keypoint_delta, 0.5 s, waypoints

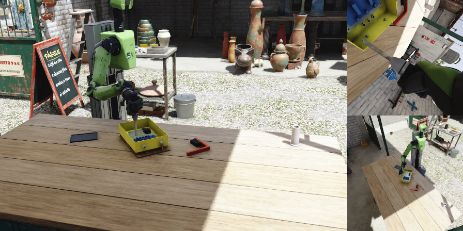R -224 583 1551, -27 14 -95, 96 14 -25, 0, tips 37 65 102, 20 35 72, 5 34 71, -9 30 67. Base. Camera 1590, -1 37 93, 100 3 0

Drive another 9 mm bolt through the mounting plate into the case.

R499533502509502497510502498t498508495i503511483m500508484r500510483 B500500500
